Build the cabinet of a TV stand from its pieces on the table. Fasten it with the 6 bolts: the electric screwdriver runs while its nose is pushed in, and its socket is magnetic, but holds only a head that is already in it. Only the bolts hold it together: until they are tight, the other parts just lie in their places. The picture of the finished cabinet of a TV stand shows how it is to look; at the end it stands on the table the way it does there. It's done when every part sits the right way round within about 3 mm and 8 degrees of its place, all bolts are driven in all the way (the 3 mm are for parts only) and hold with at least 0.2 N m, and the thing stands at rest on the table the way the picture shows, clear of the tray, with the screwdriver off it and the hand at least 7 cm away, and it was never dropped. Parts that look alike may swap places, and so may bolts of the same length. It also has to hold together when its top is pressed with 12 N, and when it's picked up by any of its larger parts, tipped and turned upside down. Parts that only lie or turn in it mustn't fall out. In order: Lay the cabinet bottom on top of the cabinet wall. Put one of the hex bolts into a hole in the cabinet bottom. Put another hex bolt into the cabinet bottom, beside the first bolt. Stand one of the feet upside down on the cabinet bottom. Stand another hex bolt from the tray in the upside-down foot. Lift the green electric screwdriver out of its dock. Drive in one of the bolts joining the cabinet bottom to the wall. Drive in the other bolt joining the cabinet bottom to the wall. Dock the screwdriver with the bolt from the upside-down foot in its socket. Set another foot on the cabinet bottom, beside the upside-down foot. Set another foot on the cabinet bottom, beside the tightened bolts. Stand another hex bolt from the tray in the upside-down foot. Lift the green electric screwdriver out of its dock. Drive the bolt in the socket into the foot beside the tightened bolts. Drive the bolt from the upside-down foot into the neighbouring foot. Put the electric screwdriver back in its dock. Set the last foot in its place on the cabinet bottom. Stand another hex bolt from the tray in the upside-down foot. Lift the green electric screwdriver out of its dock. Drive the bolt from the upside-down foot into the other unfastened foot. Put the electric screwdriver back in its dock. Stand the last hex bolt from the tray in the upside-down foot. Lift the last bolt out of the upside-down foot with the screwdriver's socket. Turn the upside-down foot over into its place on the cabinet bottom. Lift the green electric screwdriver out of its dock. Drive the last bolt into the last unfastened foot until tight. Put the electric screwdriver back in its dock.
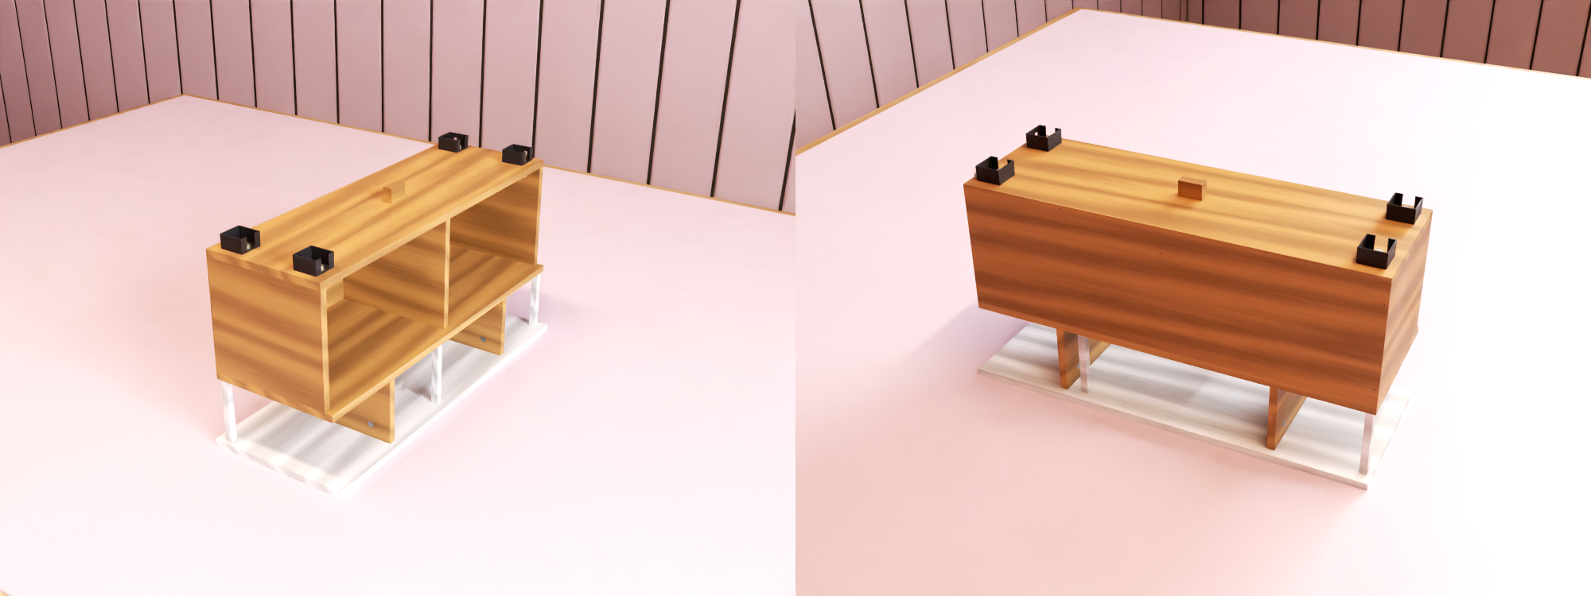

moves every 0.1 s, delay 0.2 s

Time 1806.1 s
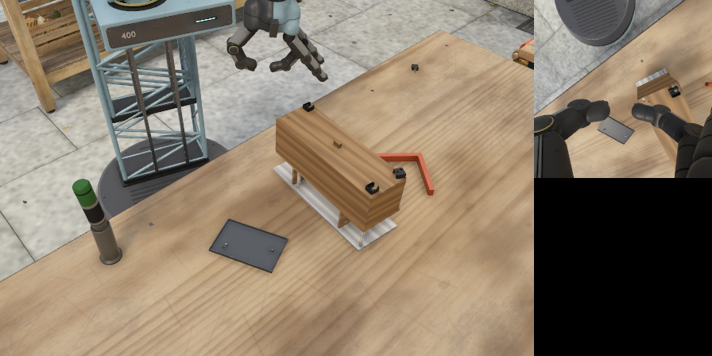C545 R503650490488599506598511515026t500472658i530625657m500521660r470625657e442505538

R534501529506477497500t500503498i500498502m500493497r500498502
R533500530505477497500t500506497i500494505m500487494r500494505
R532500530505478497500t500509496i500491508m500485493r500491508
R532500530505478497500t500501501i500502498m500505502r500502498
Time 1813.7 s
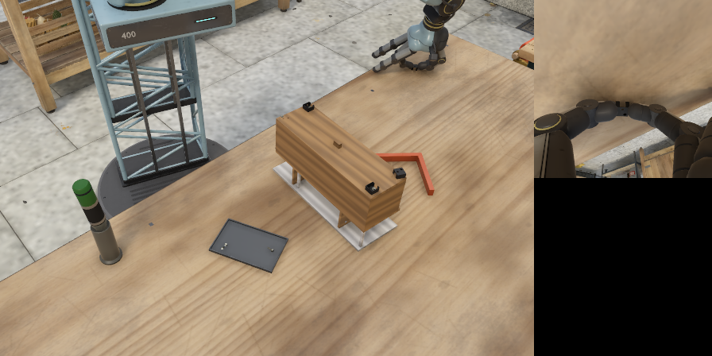C545 R618716591496597526400495505012t500481657i530621660m500516659r470621660e530594528

Rt500504499i500492506r500492506
Ri500492506m500495498r500492506
Ri500492505r500492505
Ri500492505m500494497r500492505
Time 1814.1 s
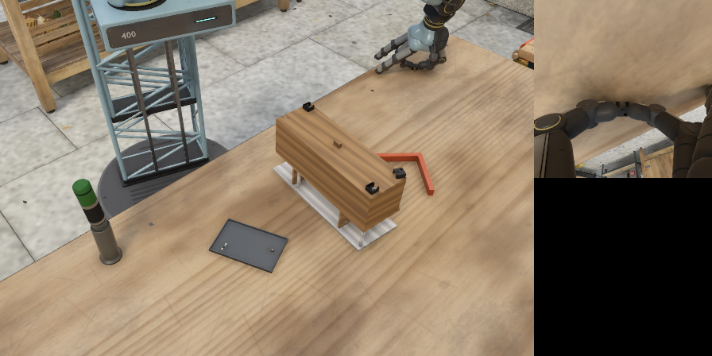C545 R618716592496597526400495505011t500481658i530612667m500516660r470612667e529593528

Rt500504498i500492505r500492505
Ri500492505r500492505
R500498500t500503499i500492505m500495498r500495503
R500495500i500495503m500496498r500499500
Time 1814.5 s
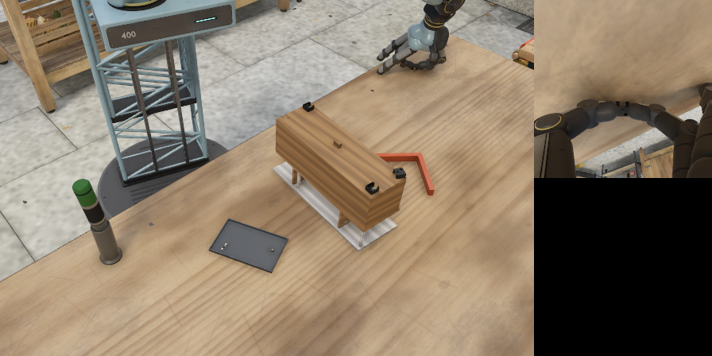C545 R618715591496597525400494506011t500481658i530608669m500516660r470603673e530593528

R500495500t500502499i500498501m500497499r500503497
Ri500502499r500506496
Ri500505497r500507496
Ri500506496m500498499r500507496
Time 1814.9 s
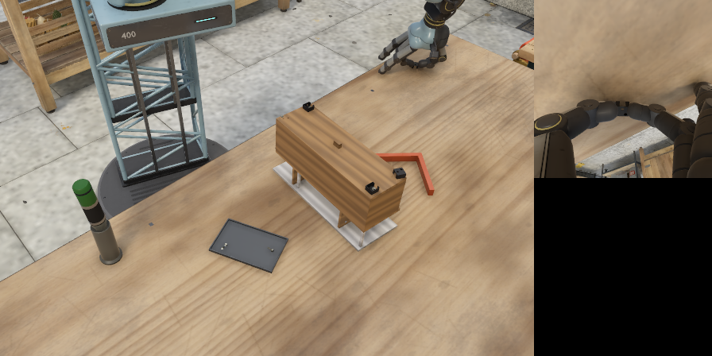C545 R618714592496597526400494505011t500481658i530604672m500516660r470602673e529593528

Ri500505496r500506496
Ri500505496r500506496
Ri500505497r500505497
Rt500501499
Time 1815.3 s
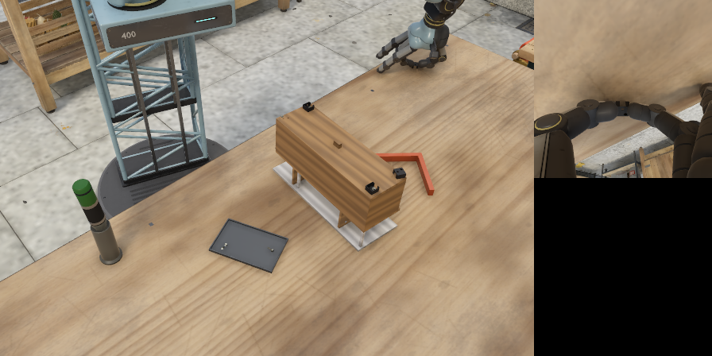C545 R618714592496597526400495505011t500481658i530611668m500516660r470611667e529592528

Ri500503498r500502498
Rr500501499
Rr500502499
Rr500502499
hold
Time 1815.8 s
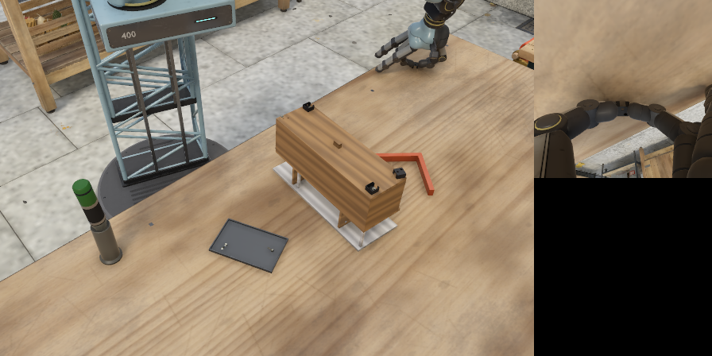C545 R618714591496597526400495505011t500481658i530615665m500516660r470616664e529592528

Rr500500499
Ri500501499
Rr500501499
hold
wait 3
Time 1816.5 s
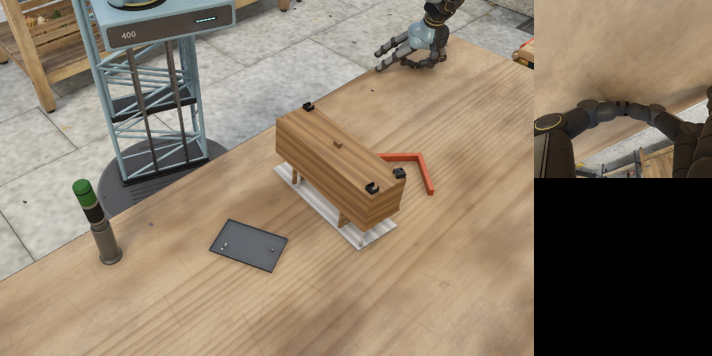C545 R618714591496597526400495505011t500481658i530616664m500516660r470617663e529592528

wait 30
R499494500
R499485499
R497472497499501500500
R495460495497501500500
R493453494495500501500
R492450493493500502500
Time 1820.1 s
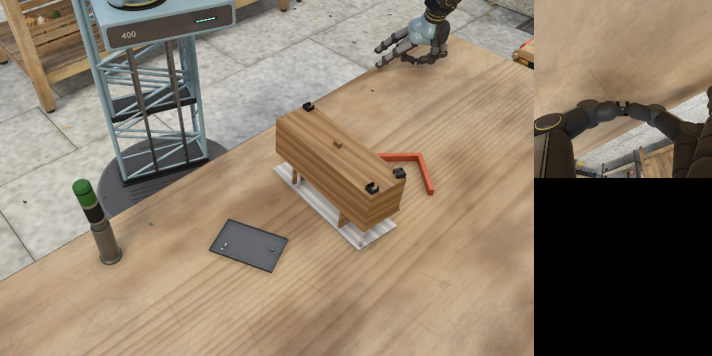C545 R617707591497597525400495506011t500481658i530616664m500516660r470617663e527585527

R491452490490501502500
R488455487487501503500
R484461481486501503500
R480470476485501503500
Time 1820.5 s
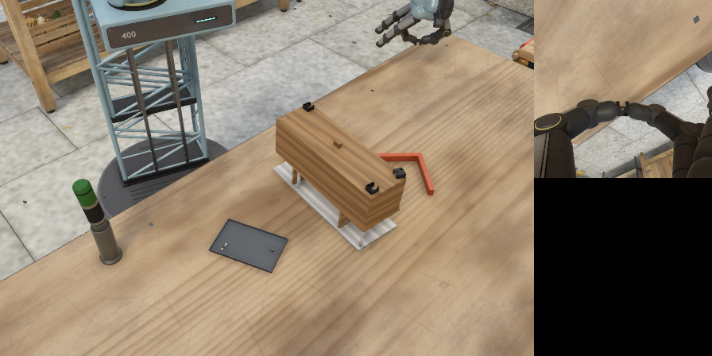C545 R613687587495599514400494508011t500481658i530616664m500516660r470617663e521568532

R476477471484502503500
R474482469484502504500
R473485466484502504500
R472488464484501504500
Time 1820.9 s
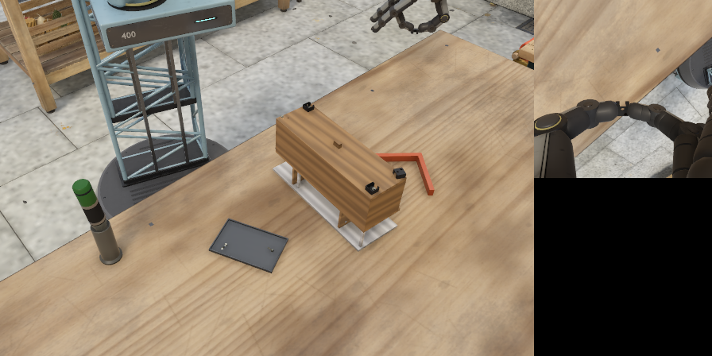C545 R605675576492599493401493512011t500481658i530616664m500516660r470617663e515555537

R471490465484501503500t500501500
R471492465484502503500
R472493465484502504500
R472495465484502504500
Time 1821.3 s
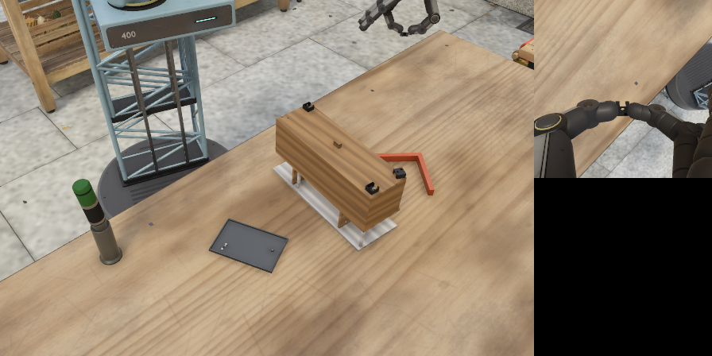C545 R593670562488596473402492515011t500481658i530616664m500516660r470617663e509545540

R471498465484502503500
R470498464484502503500
R470499464484501504500
R471499464484501504500
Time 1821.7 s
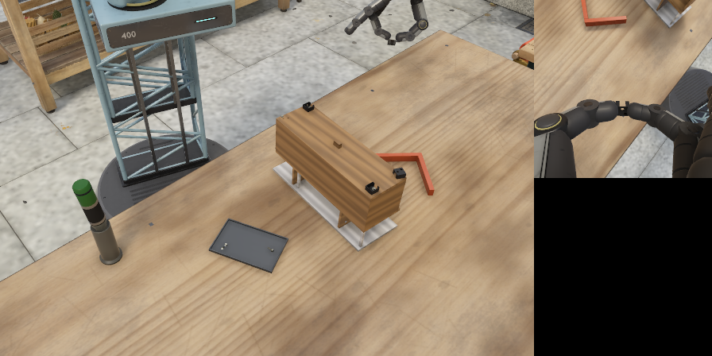C545 R581668547483587454402491520011t500481658i530616664m500516660r470617663e506540544

R471500464484502503500
R471500464484502503500
R471500464483502503500
R472501465484502503500
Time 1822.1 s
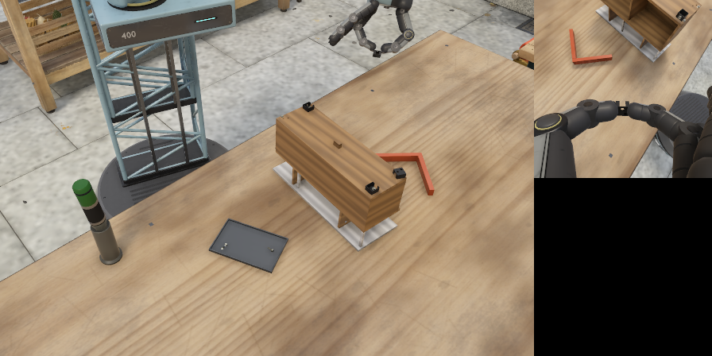C545 R571668534479576439403492523011t500481658i530616664m500516660r470617663e504538546

R472501465484502503500
R472501465484501503500
R472502465484501503500
R471503464484502503500
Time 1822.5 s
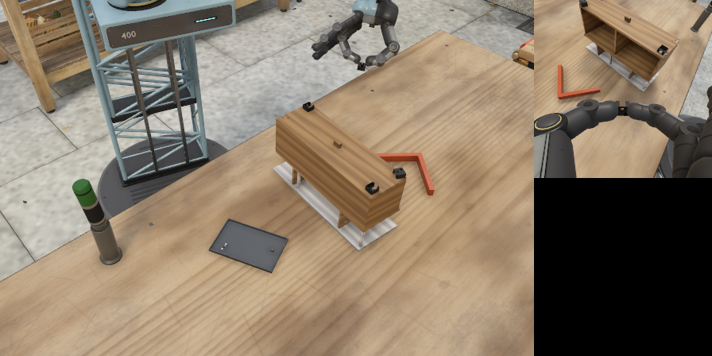C545 R557667517474558423404494528011t500481658i530616664m500516660r470617663e505538549

R470503463484502503500
R470503464484502503500e511514496
R470502464485501503500
R470502462487501503500t500502499
